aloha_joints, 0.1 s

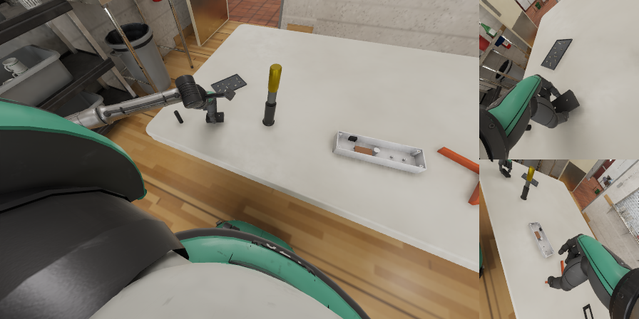R joints 110 100 -79 109 114 -80 -28, 400 -410 317, -1 1 -100, 76 65 0, 37, tips 15 11 124, 15 82 125, 6 43 74, -10 40 66, -22 39 60. L joints 22 70 -33 118 29 -69 71, 479 341 37, 0 0 -100, -91 -41 0, 19, tips 16 -23 124, 15 -70 125, 6 -45 63, -10 -43 56, -22 -42 51. Torso joints 228. Base. Head 26 54. Camera 125 32 500, 41 25 -88, 43 -90 -6
[0.386, 1.223, -0.576, 2.065, 0.511, -1.196, 1.232, 0.20, 0.016, -0.023, 0.124, 0.015, -0.070, 0.125, 0.006, -0.045, 0.063, -0.010, -0.043, 0.056, -0.022, -0.042, 0.051, 1.924, 1.749, -1.378, 1.908, 1.989, -1.391, -0.489, 0.38, 0.015, 0.011, 0.124, 0.015, 0.082, 0.125, 0.006, 0.043, 0.074, -0.010, 0.040, 0.066, -0.022, 0.039, 0.060, 0.228, 0.000, 0.000, 0.000, 0.446, 0.941]

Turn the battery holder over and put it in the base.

[0.420, 1.256, -0.531, 2.105, 0.599, -1.235, 1.208, 0.04, 0.017, -0.044, 0.119, 0.018, -0.051, 0.119, 0.006, -0.045, 0.063, -0.011, -0.042, 0.057, -0.022, -0.042, 0.051, 1.924, 1.749, -1.378, 1.908, 1.989, -1.391, -0.489, 0.38, 0.015, 0.011, 0.124, 0.015, 0.082, 0.125, 0.006, 0.043, 0.074, -0.010, 0.040, 0.066, -0.021, 0.039, 0.059, 0.228, 0.000, 0.000, 0.000, 0.445, 0.941]
